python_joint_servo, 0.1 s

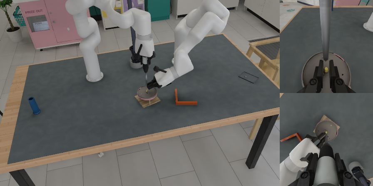R joints 57 -3 -14 109 -1 74 83, 402 -14 298, 1 0 -100, -63 -78 0, 34. L joints 128 -42 -103 143 75 23 -147, 402 13 111, -2 -91 -41, -100 2 0, 12. Camera 1552 -257 1082, -74 13 -66, 22 97 -6
right.servo_j([0.991, -0.051, -0.236, 1.895, -0.020, 1.295, 1.441])
right.gripper.move(0.034)
left.servo_j([2.237, -0.730, -1.789, 2.495, 1.308, 0.402, -2.570])
left.gripper.move(0.012)

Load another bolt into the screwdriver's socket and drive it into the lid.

right.servo_j([0.991, -0.052, -0.236, 1.893, -0.020, 1.297, 1.441])
right.gripper.move(0.000)
left.servo_j([2.201, -0.711, -1.780, 2.509, 1.286, 0.426, -2.552])
left.gripper.move(0.011)
